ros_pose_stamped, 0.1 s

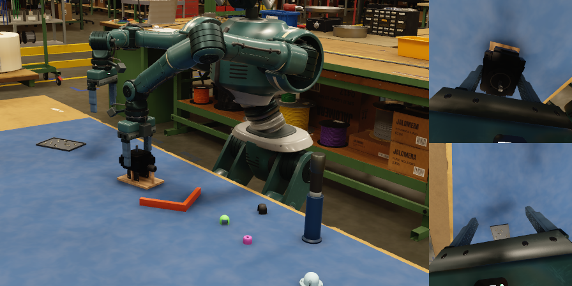R 375 -321 940, 0 0 -100, 87 49 0, 104. L 406 -62 832, 0 0 -100, -97 -23 0, 72. Base. Camera 1232 1306 1377, -60 -74 -30, -78 63 2
right_pose: {position: {x: 0.3745, y: -0.3214, z: 0.9397}, orientation: {x: -0.506, y: -0.863, z: 0.001, w: 0.001}}
right_gripper: {position: 0.1037}
left_pose: {position: {x: 0.4064, y: -0.0622, z: 0.8324}, orientation: {x: 0.785, y: -0.619, z: 0.001, w: 0.000}}
left_gripper: {position: 0.0715}
base: {forward: 0.0000, left: 0.0000, turn_left: 0.000}

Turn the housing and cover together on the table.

right_pose: {position: {x: 0.3744, y: -0.3213, z: 0.9397}, orientation: {x: -0.506, y: -0.863, z: 0.001, w: 0.001}}
left_pose: {position: {x: 0.4065, y: -0.0623, z: 0.8320}, orientation: {x: 0.734, y: -0.680, z: 0.002, w: 0.000}}
left_gripper: {position: 0.0617}
base: {forward: 0.0001, left: 0.0000, turn_left: 0.000}
